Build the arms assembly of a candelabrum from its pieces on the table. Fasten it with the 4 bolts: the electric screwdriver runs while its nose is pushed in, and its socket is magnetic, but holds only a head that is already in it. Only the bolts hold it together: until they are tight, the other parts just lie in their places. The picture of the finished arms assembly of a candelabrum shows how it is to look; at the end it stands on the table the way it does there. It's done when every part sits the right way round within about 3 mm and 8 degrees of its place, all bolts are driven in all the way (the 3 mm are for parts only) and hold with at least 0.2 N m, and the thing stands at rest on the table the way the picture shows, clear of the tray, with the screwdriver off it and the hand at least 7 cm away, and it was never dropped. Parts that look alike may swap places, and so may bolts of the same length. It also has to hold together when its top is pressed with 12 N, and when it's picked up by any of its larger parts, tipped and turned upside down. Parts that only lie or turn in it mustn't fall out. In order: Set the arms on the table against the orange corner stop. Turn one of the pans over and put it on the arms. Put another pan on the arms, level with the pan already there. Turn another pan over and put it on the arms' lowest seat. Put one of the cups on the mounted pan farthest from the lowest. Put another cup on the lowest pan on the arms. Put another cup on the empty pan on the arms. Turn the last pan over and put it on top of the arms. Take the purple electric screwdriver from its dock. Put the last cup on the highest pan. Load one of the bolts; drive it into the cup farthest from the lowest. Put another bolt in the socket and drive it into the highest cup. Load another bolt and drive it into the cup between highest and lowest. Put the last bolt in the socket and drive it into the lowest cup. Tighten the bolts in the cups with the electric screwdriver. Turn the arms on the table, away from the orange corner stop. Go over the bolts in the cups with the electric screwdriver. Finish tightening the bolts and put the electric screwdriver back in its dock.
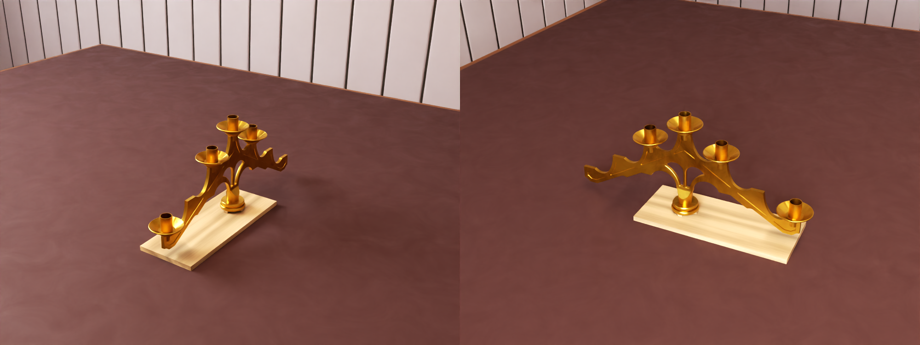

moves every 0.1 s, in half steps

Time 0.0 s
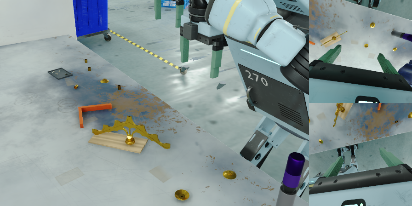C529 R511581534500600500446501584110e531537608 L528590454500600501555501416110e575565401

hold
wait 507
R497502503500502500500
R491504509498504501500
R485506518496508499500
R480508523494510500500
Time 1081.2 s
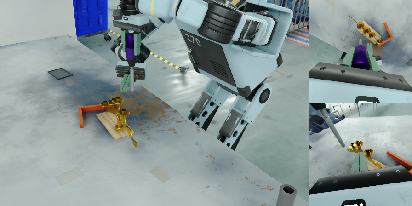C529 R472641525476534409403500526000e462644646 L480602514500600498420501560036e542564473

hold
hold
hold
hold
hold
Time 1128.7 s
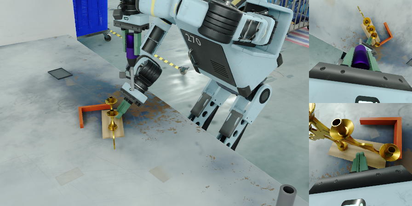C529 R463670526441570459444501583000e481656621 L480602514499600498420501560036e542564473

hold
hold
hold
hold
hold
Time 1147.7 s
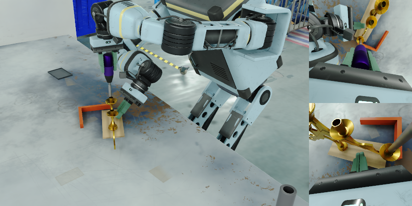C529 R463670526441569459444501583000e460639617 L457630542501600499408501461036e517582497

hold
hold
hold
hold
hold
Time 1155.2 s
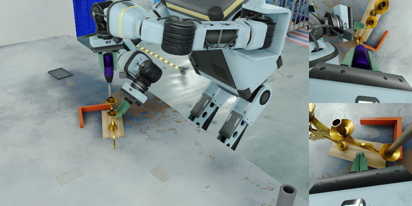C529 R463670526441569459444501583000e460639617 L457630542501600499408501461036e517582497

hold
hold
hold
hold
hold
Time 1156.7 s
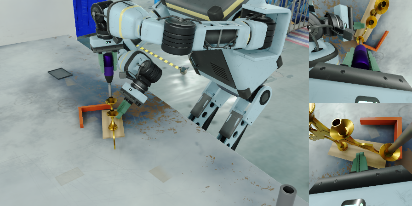C529 R463670526441569459444501583000e460639617 L457630542501600499408501461036e517582497

hold
hold
hold
hold
hold
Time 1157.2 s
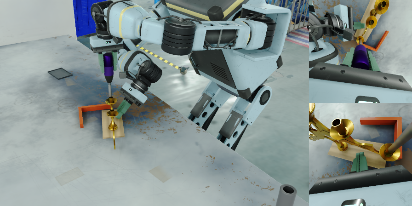C529 R463670526441569459444501583000e460639617 L457630542501600499408501461036e517582497

hold
hold
hold
hold
hold
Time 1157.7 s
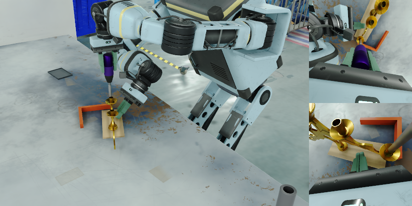C529 R463670526441569459444501583000e460639617 L457630542501600499408501461036e517582497

hold
hold
hold
hold
hold
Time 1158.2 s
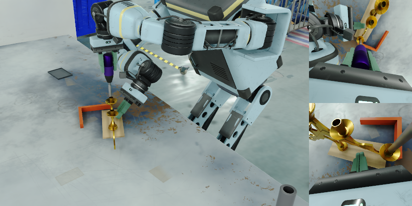C529 R463670526441569459444501583000e460639617 L457630542501600499408501461036e517582497

hold
hold
hold
hold
hold
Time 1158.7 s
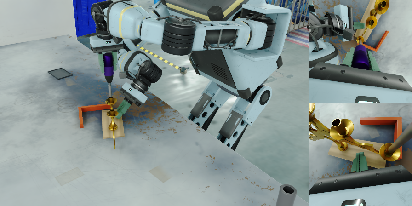C529 R463670526441569459444501583000e460639617 L457630542501600499408501461036e517582497

hold
hold
hold
hold
hold
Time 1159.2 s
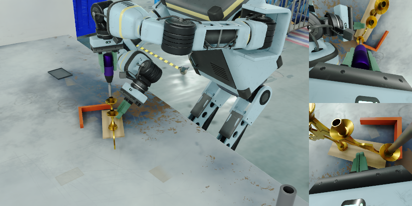C529 R463670526441569459444501583000e460639617 L457630542501600499408501461036e517582497

hold
hold
hold
hold
hold
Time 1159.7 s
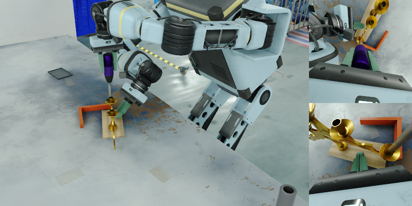C529 R463670526441569459444501583000e460639617 L457630542501600499408501461036e517582497

hold
hold
hold
hold
hold
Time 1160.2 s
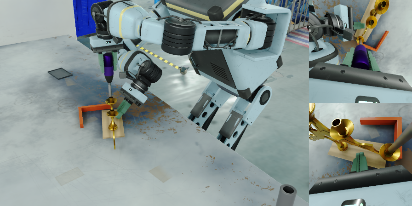C529 R463670526441569459444501583000e460639617 L457630542501600499408501461036e517582497

hold
L499500498
L499498498
L499504498
L500512500
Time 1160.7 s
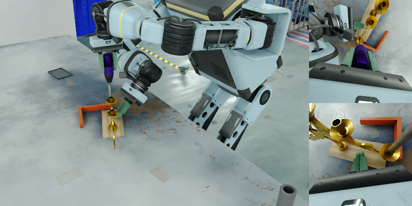C529 R463670526441570459444501583000e460639617 L457630542501600499408501461036e517582497

L500506500
L497496499
L497494499
hold
hold
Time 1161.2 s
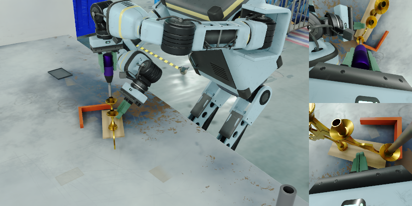C529 R463670526441569459444501583000e460639617 L457630542502600499408501461036e517582497

hold
Le496534501
Re501502504
hold
hold
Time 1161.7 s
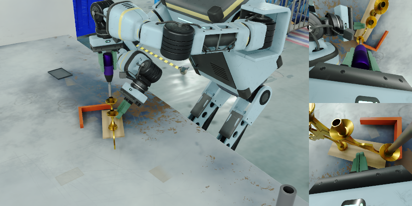C529 R463670526441569459444501583000e460639617 L457629542502600499408501461036e517585498

hold
L500500500
hold
hold
hold
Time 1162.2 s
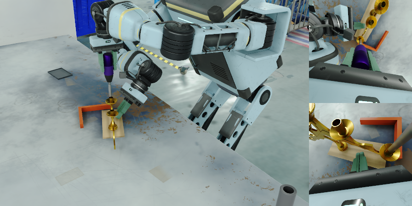C529 R463670526441569459444501583000e460639617 L457629542502600499408501461036e517585498

hold
hold
hold
hold
hold
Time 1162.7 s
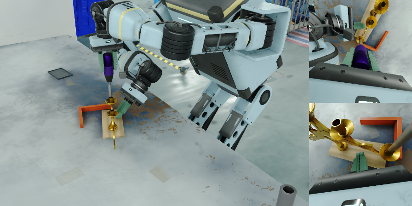C529 R463670526441569459444501583000e460639617 L457629542502600499408501461036e517585498

hold
hold
hold
hold
hold
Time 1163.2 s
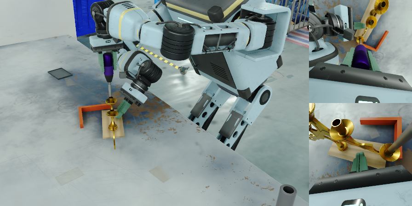C529 R463670526441569459444501583000e460639617 L457629542502600499408501461036e517585498

hold
hold
hold
hold
hold
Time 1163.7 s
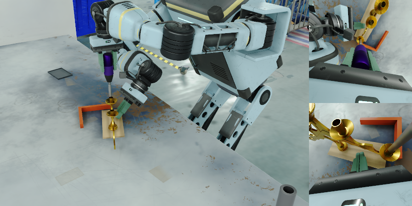C529 R463670526441569459444501583000e460639617 L457629542502600499408501461036e517585498

hold
hold
hold
hold
hold
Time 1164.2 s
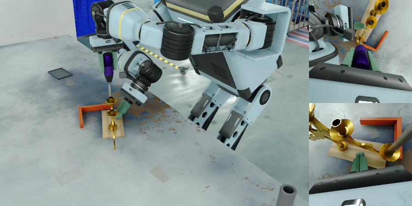C529 R463670526441569459444501583000e460639617 L457629542502600499408501461036e517585498

hold
hold
hold
hold
hold
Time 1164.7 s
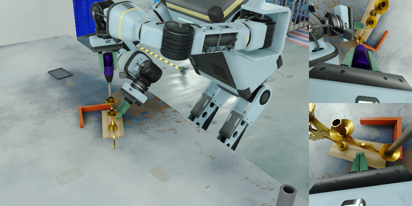C529 R463670526441569459444501583000e460639617 L457629542502600499408501461036e517585498

hold
hold
hold
hold
hold
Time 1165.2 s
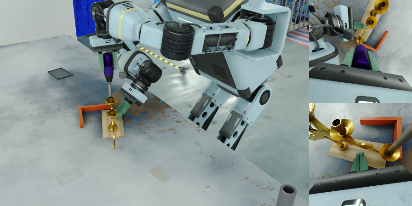C529 R463670526441569459444501583000e460639617 L457629542502600499408501461036e517585498

hold
hold
hold
hold
hold
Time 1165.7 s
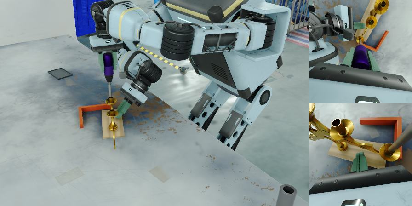C529 R463670526441569459444501583000e460639617 L457629542502600499408501461036e517585498

hold
hold
hold
hold
hold
